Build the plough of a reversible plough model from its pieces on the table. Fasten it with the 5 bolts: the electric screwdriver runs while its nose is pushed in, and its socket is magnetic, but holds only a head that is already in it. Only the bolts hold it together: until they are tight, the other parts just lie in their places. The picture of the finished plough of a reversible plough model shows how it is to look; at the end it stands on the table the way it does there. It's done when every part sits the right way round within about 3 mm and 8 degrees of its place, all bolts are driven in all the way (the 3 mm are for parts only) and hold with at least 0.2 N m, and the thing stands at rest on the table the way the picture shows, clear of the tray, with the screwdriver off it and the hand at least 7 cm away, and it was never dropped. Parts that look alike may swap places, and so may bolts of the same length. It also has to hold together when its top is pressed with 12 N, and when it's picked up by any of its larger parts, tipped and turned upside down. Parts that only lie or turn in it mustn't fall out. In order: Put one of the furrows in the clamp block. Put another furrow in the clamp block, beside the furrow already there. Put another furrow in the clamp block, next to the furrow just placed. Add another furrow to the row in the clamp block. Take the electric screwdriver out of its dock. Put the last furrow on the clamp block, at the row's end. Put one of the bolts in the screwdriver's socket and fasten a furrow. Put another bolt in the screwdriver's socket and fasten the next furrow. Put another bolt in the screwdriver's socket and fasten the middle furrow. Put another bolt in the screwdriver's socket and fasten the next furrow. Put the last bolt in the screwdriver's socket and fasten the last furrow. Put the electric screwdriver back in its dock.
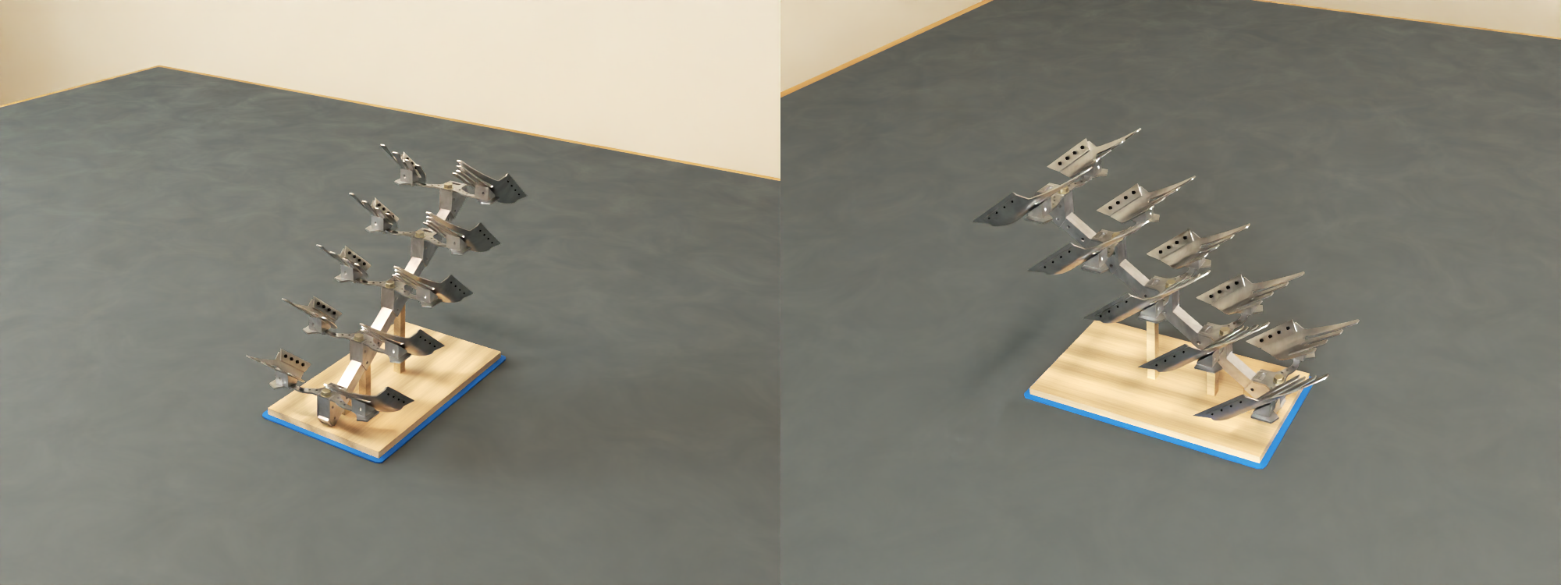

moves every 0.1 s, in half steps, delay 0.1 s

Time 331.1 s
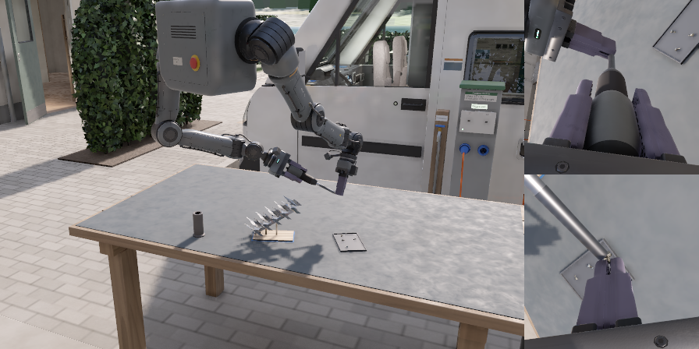C518 R571671699475592470540538583002e535583650 L537654705588545486454574450037e409603684

L503500501
L504502498
hold
L504500498
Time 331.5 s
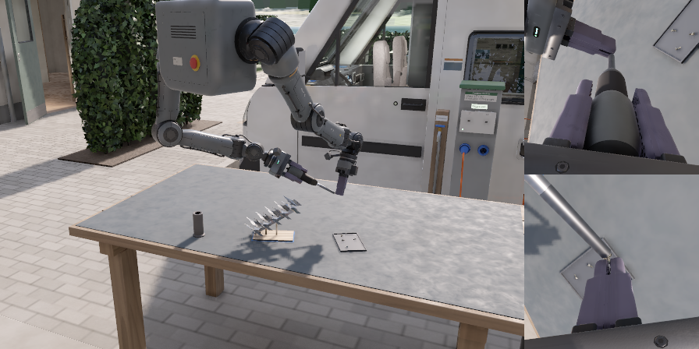C518 R571671699476592470540538583002e535583650 L537654705588545487455574450037e410603684

L503500501
hold
L504500503
L504500503
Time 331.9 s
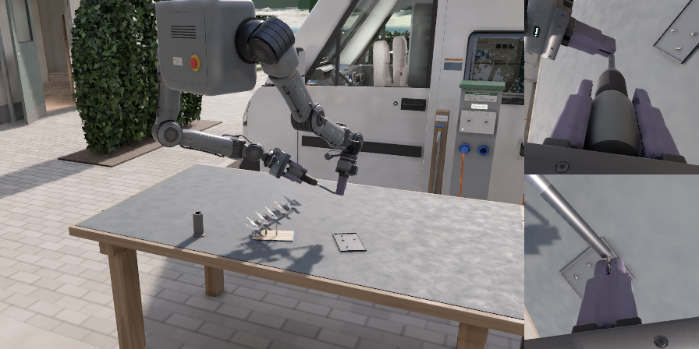C518 R571671699476592470540538583002e535583650 L537654706588545486455574450037e410603685

L503500505
R496498502501498502500
R497498504507488505500
R498500505513474507500 L503500501
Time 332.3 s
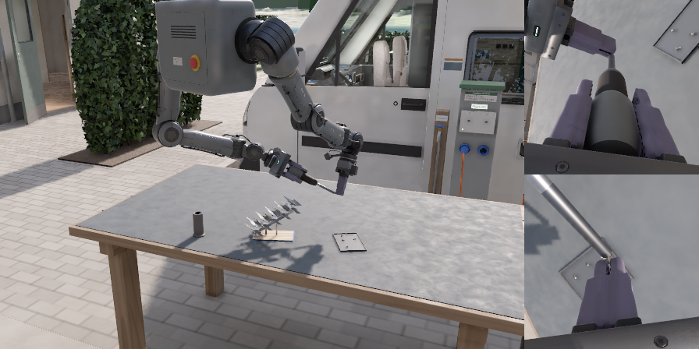C518 R571671699476593471537536586002e535584649 L537654706588545486455574450037e410603685

R500500504517468507500 L504502498
R499500507518468508500
R499500507518468508500 L504500498
R499498507517468507500 L504500500502502499500
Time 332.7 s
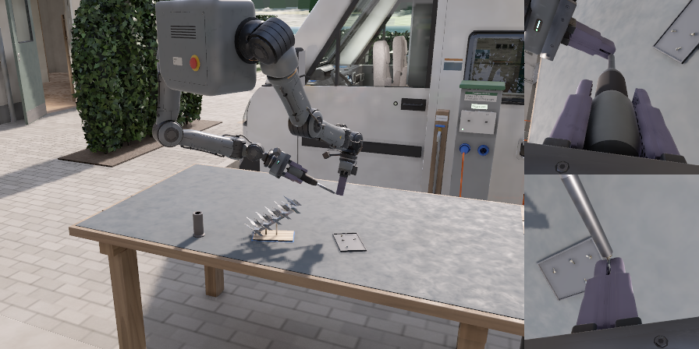C518 R572671700478595477517527595002e533587646 L537654706588545486455574450037e410603685

R497498504510480506500 L504500498511506499500
L504500498521510498500
R497498504 L504500500527512495500
L503500501527514495500
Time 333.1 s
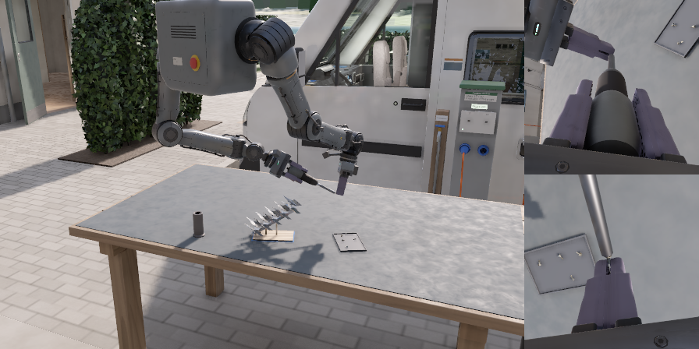C518 R572671701478595480505522598002e532588644 L537654706588545486454581464037e409603687

L503500501526514498500
L502500499526514498500
L504502498527514495500
L504502498527514495500
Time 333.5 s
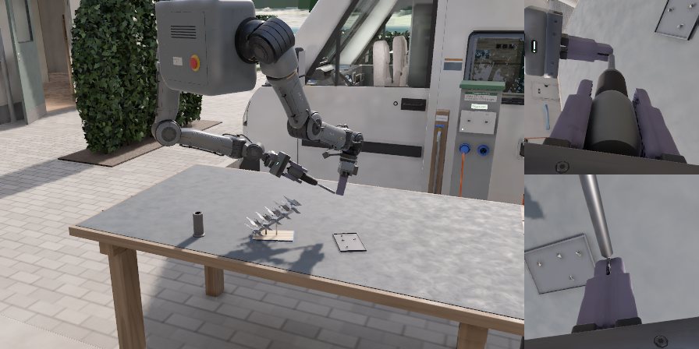C518 R572671701477595480504522598002e532588644 L537654706588545486453587485037e408603691

R498500501 L502500499525514496500
L502498499526514498500
L502498499528514497500
R498496501500500500500 L502498499527514495500
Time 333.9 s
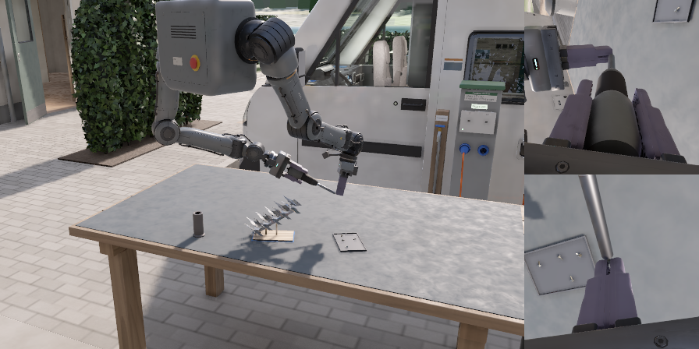C518 R572672701477595480504522598001e532588644 L537654706588545486455589505037e407603693

L502500499525514496500
R498500501 L502500499525514496500
L502502499527514495500
L503500501527514495500
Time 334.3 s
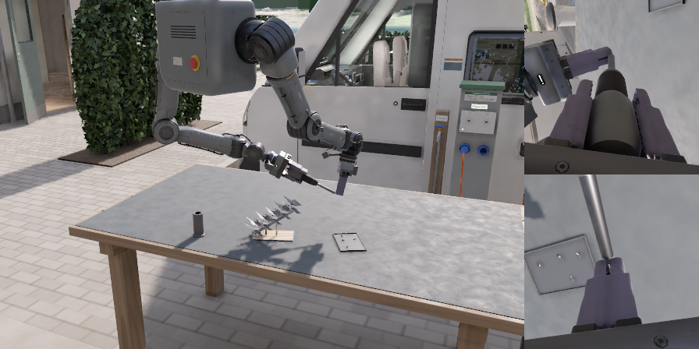C518 R572672701478595480504522598002e532588644 L537655706588545487460587530037e405603698

L503500501526514498500
R498498501 L503498501526514498500
L502500499527514495500
L500500500527514495500
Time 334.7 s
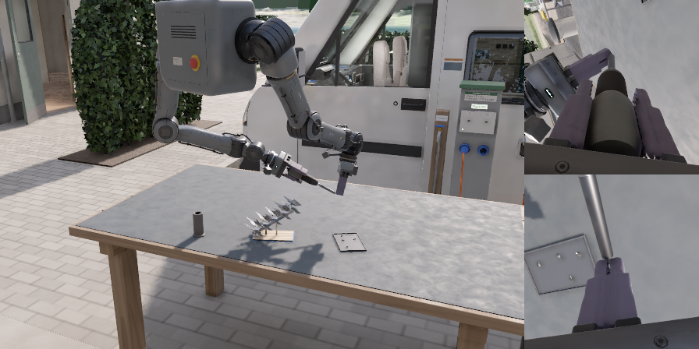C518 R572671701478595480504521598001e532588644 L537655706588545486467580550037e405602702

L503498501525514496500
L503498501523512497500
L503500501506504499500
L502500499486494503500
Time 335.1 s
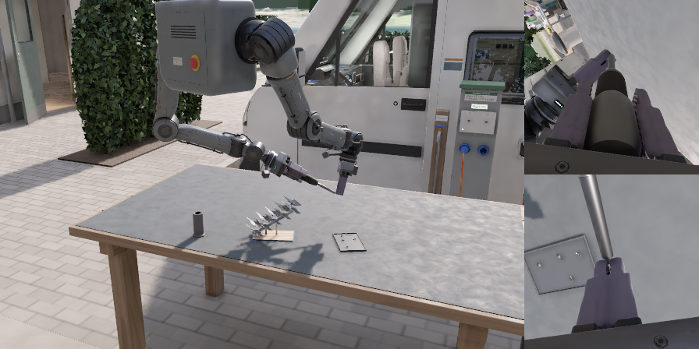C518 R572671701478595480504521598002e532588644 L537655706588545486473573563037e405602704

L502500499477488503500
L502500499477488503500
L502502499485492501500
hold
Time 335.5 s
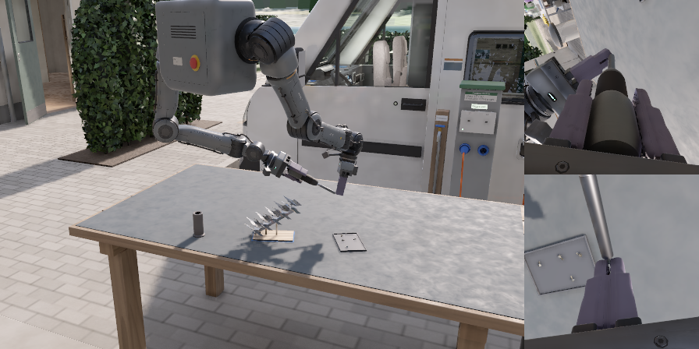C518 R572671701478595480504522598002e532588644 L537655706588545486467580549037e405602702

L502500499
hold
hold
hold
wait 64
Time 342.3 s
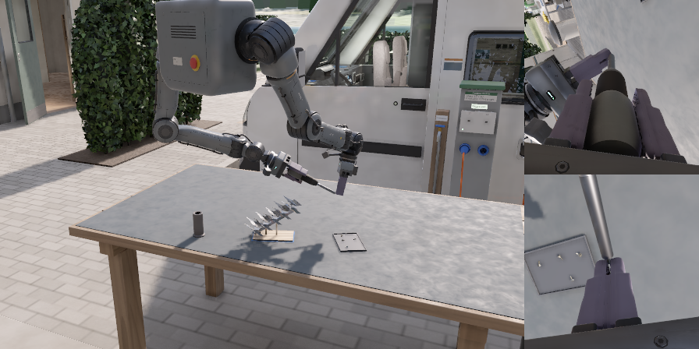C518 R572672701478595480504521598002e532588644 L537655706588545486466581549037e405602701

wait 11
R500500500500500500514
R500500500500500500509
hold
hold
hold
hold
R503502501 L496496502
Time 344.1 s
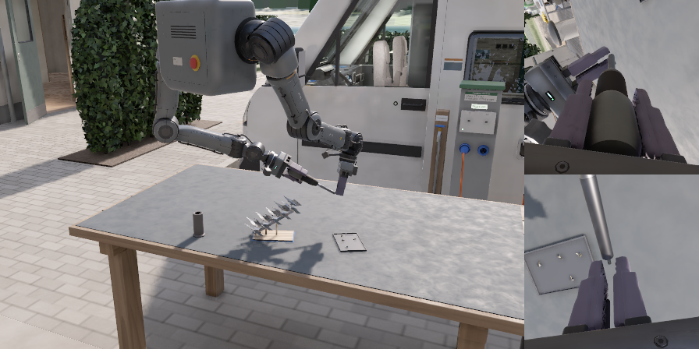C518 R572671701478595480504522598011e532588644 L538655706588545486466581549037e405602701

R508504498 L490492503
R512506498501498502500 L483490502501500502500
R514508497503492501500 L480488497500498504500
R511508494505482502500 L483482489499496507500
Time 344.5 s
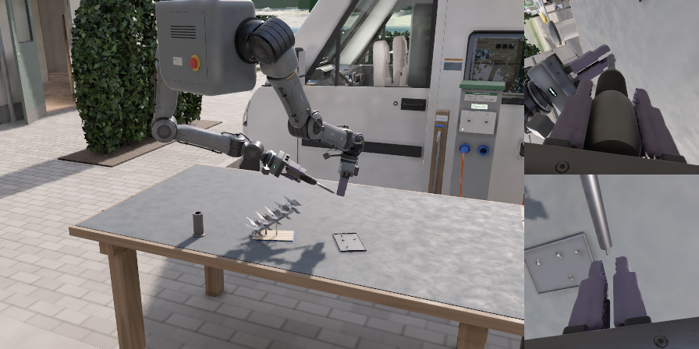C518 R573672701477595480504521598011e533587645 L535654706588546486466580549037e403602701

R508508489509470504500 L483478477500496513500e481496490
R510510485512458505500 L482470466501494520500
R513512482514446506500 L475462457502492524500
R513514477515436508500 L469456451499490528500
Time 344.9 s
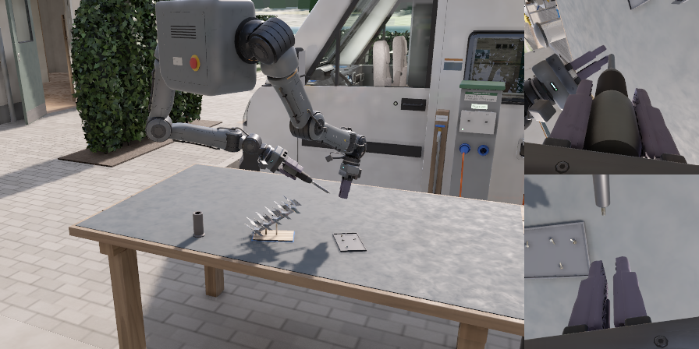C518 R576675698480596482476513596011e535589641 L531648700581558491453574548037e398601696

R512516476517432507500 L466456453499488532500
R510514476517430507500 L463454456497488533500
R507514476515430508500 L458452455495490532500e502500487
R507514476515430508500 L452458457495490532500
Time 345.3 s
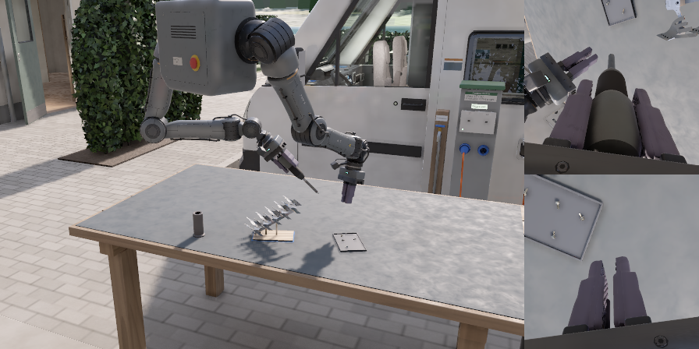C518 R578678693483597484430500572011e536591635 L523638690565576496432560542037e397601690

R506512477514430506500 L447466465497490533500
R506512477516430505500 L438482465496490534500
R504514478516430505500 L431498473495488532500
R502516474514430504500 L430516479496488534500
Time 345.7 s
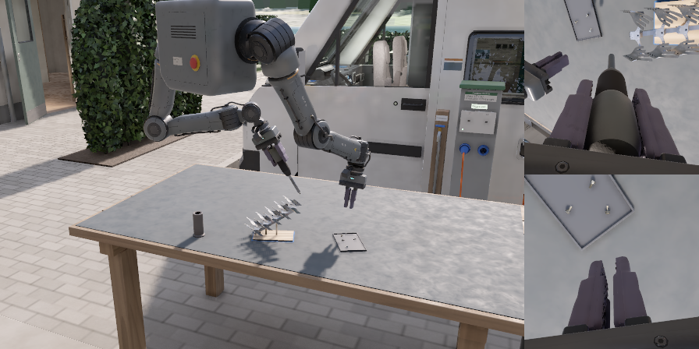C518 R580681688487598487403490524011e538593629 L510632682544590497416542534037e401601706

R500516475511428503500 L433536488496488534500
R501514477511428503500 L441552495497488533500
R500516475513430502500 L445564500500488534500
R498516476513430502500 L457562505500488530500
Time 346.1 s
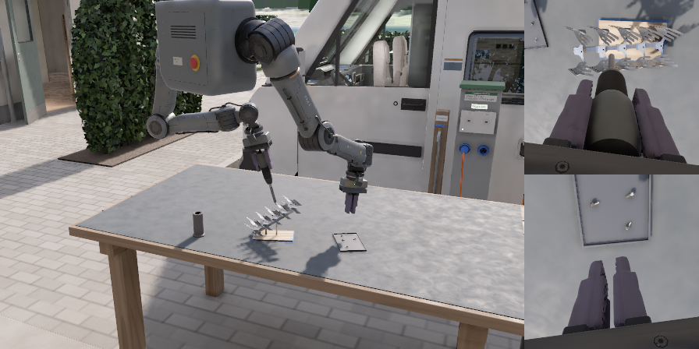C518 R580684682491599490406488469011e542593623 L496641680520598498405520525037e401601707

R498516479510428502500 L467556506502490524500
R498518479509428500500 L474552507501492520500
R498516479509430500500 L486546508503496514500
R498516476509428500500 L492540502502498508500
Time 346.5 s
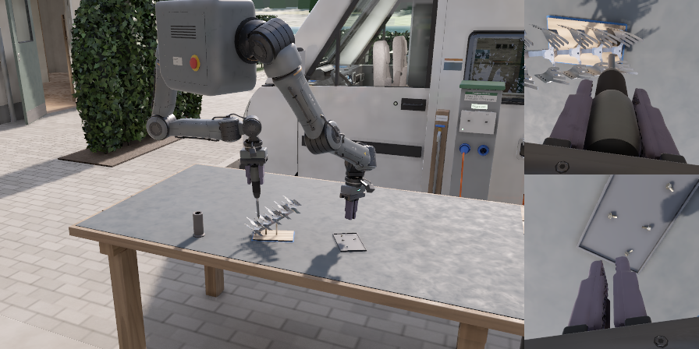C518 R580688677495600494437492423011e546592616 L489654681502600499402502518037e402601703

R499518478509428500500 L496534502
R500520479507428501500 L498524501
R499522480506430499500 L498514501
R500520482505432497500 L501506502500500500500
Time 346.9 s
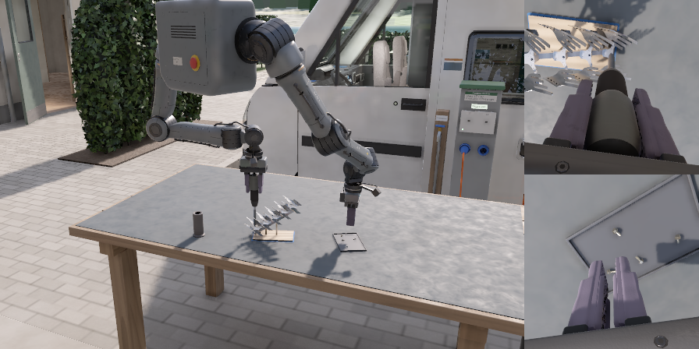C518 R579693672497600497487497401011e551590610 L489661681500600500401500517037e401602700

R500518484505438497500 L501502502
R501516488505450497500
R500518491504462498500
R499522494502476499500
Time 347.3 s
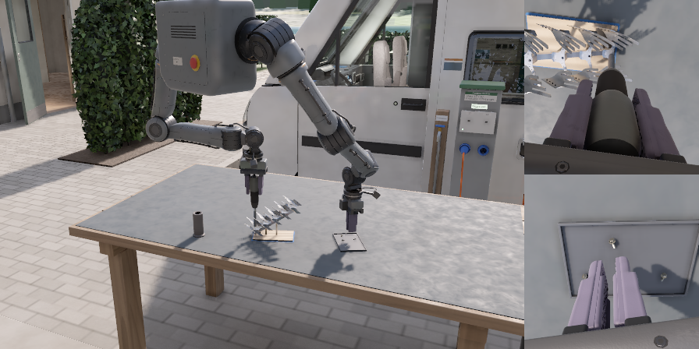C518 R579697669500600500530500405011e554589608 L489662681500600500401500517037e401602700

R503524496502488499500
R502520499
R501514502
R501508502
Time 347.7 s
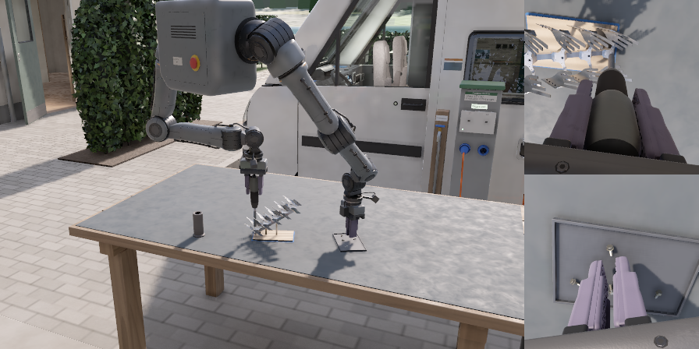C518 R579701668500600501538501408011e553589610 L489662681500600500401500517037e401602700

R500504500
hold
hold
hold
hold
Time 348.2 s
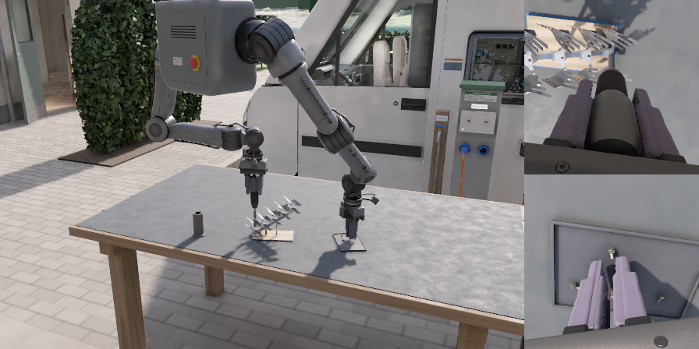C518 R579702669500600501538501408011e553589611 L489662681500600500401500517037e401602700

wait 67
L500500500
L500502500
L500502500
hold
L500500500
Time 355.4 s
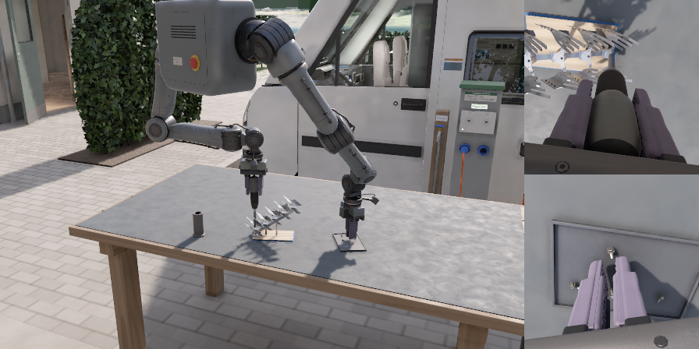C518 R579702669500600501538501408011e553589611 L489663681500600500401500517037e401602699

L499500503
L498498508
R500500500 L498498505
L500498500
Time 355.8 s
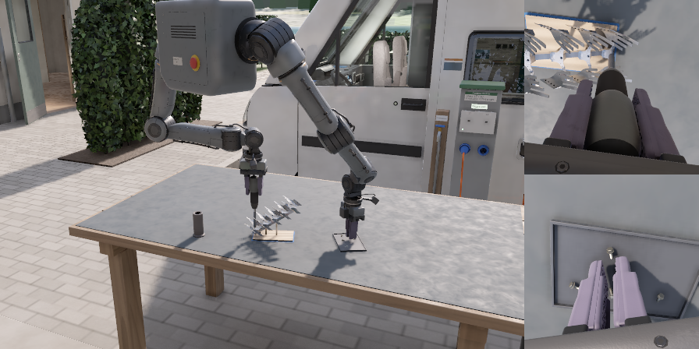C518 R579702668500600501538501408011e553589611 L488663682500600499402501517037e401602699

L500498496
L500498496
hold
L499500503
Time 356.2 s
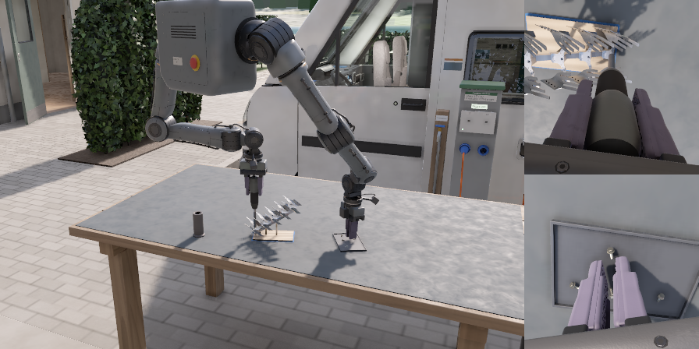C518 R579702669500600501538501408011e553589611 L488663681500600500401500517037e401602700

L501500506
L501498506
L500496504
L499496498
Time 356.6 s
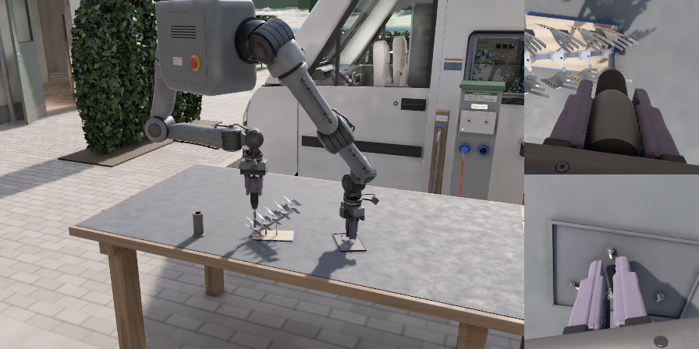C518 R579702668500600501538501408011e553589611 L489663682500600499401500517037e401602699

L499498494
L501498493501500502500
L500498496
L501498502
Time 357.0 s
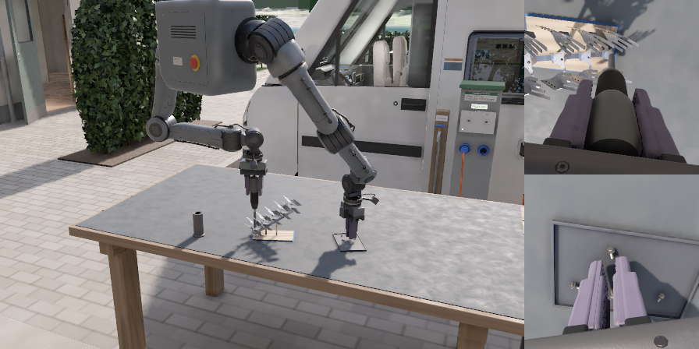C518 R580702669500600501538501408011e553589611 L489663681500600500401500517037e402602700

L501498506
L501498511
L503498505
L502498495
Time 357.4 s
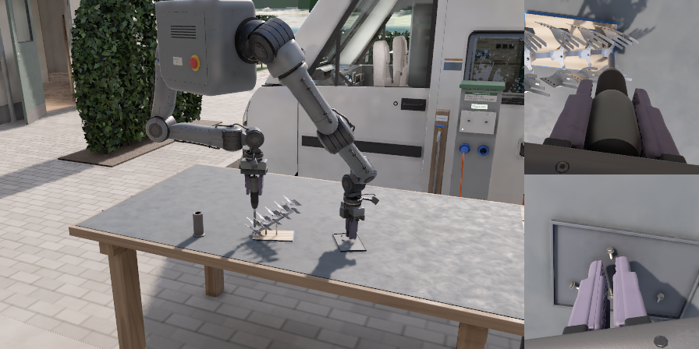C518 R579702669500600501538501408011e553589611 L489663682499600499401499517037e402602699

L502498490
L500498491
L499498498
L498500508
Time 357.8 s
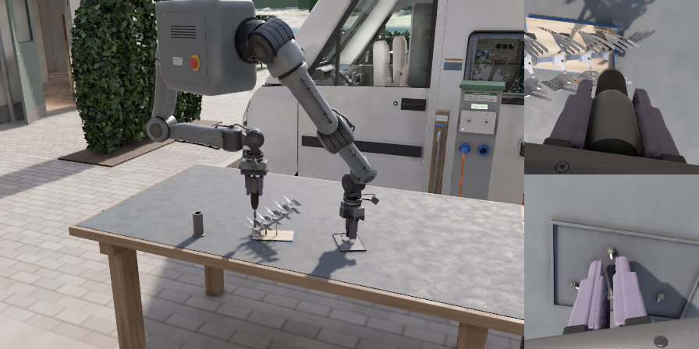C518 R579702669500600501538501408011e553589611 L489663681499600500401499517037e402602700

hold
hold
L499500498
L501500497500500500500
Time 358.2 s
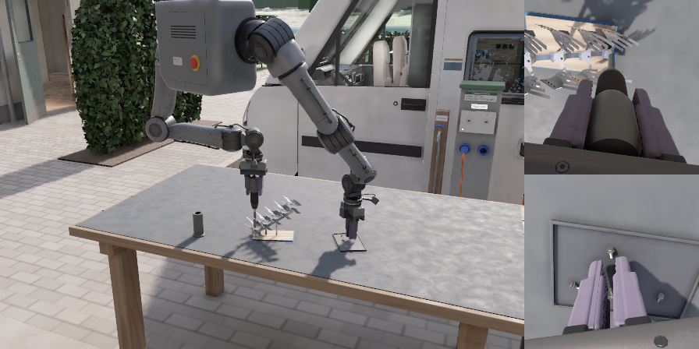C518 R579702669500600501538501408011e553589611 L489663681500600500401500517037e401602699

L501502497
L501500502
hold
L500498500
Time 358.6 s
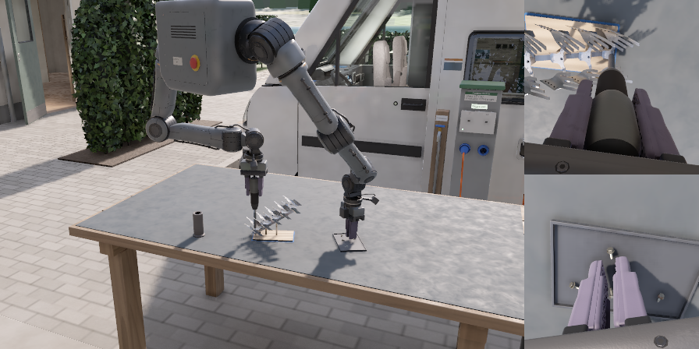C518 R579702669500600501538501408011e553589611 L489663681500600500401500517037e402602699

hold
hold
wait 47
R502506499498502501500 L500500500
R501510497498506501500 L501504502
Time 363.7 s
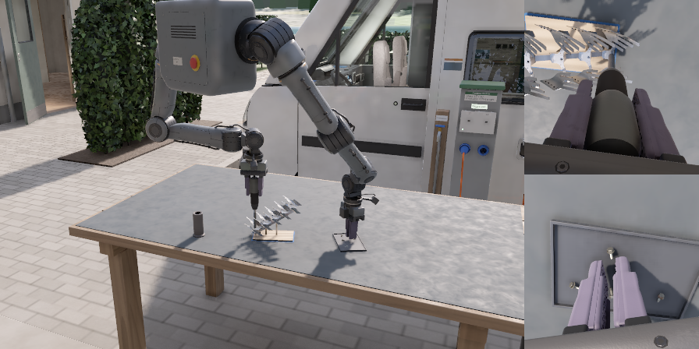C518 R579702668500600501538501407011e553589611 L489663681500600500401500517037e401602699

R499510498 L501506502
R499508498 L500508500
R500506500 L498508501
R501506502 L498508501
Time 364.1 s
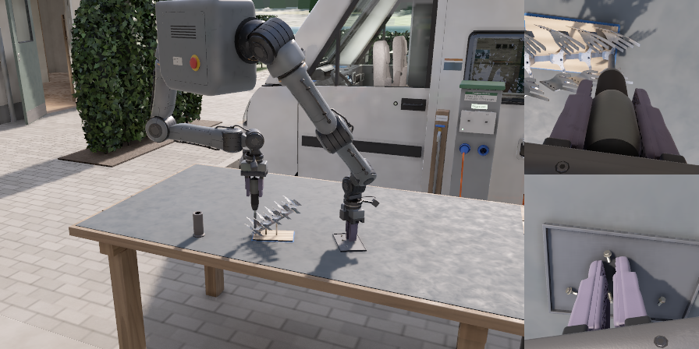C518 R579705668500600501536500407011e552589613 L489664681500600500401500517037e402602698

L498508501
R500504500 L498508501
hold
hold
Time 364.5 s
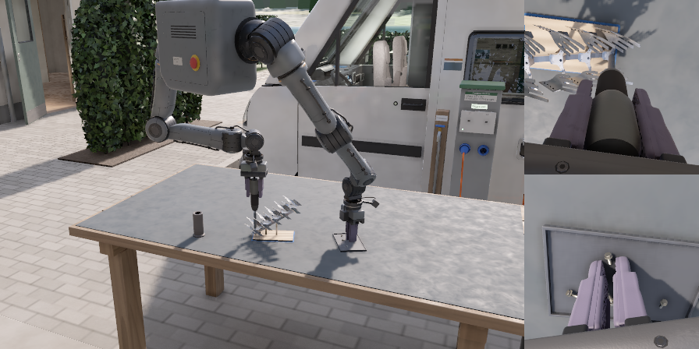C518 R580705668500600500536500407011e552589614 L489665681500600499401500517037e401602698

L500508500
hold
R500502500500500500489 L498506501
hold
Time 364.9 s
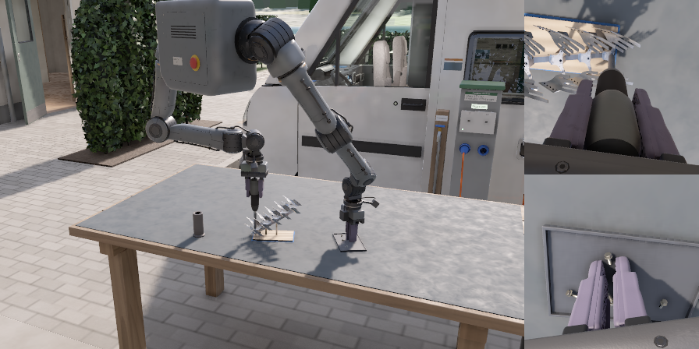C518 R580705668500600500536500407011e552589614 L489665681499600499401499517037e402602698

hold
hold
hold
hold
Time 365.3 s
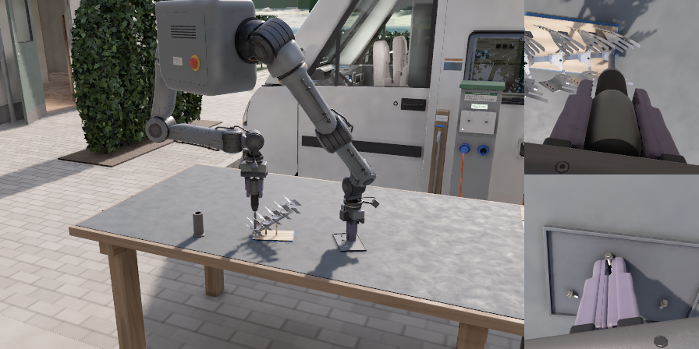C518 R580705668500600501536500407002e552589614 L489665681500600499401500517037e401602697

hold
hold
hold
L498506501
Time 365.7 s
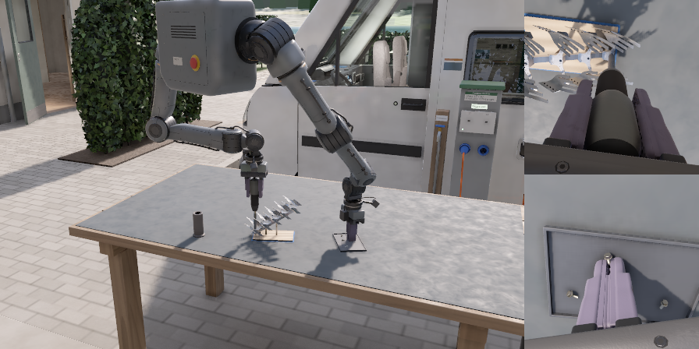C518 R580705668500600501535500407002e552589614 L489665681500600499401500516037e401602698

hold
hold
hold
L500506500
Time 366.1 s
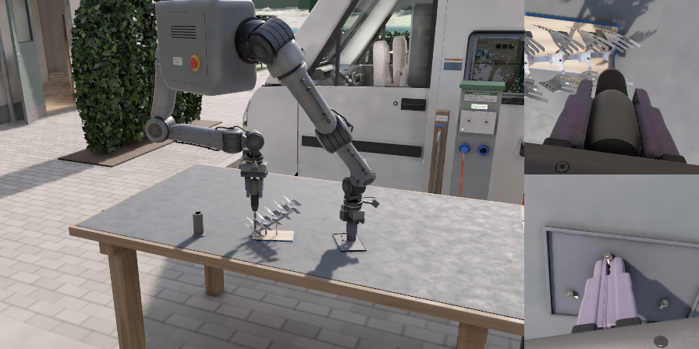C518 R580705668500600501535500407002e552589614 L489665681500600500401500517037e401602698

L500508500
hold
hold
hold
